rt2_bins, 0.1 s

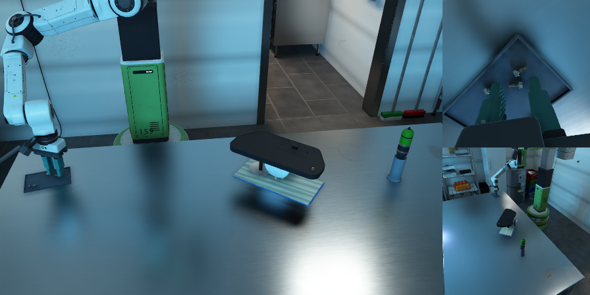R 574 -292 28, 1 -1 -100, 40 92 0, 29. Base. Camera 1736 107 844, -83 12 -55, 14 99 0

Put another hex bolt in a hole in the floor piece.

0 128 128 126 129 128 128 187 128 128 128
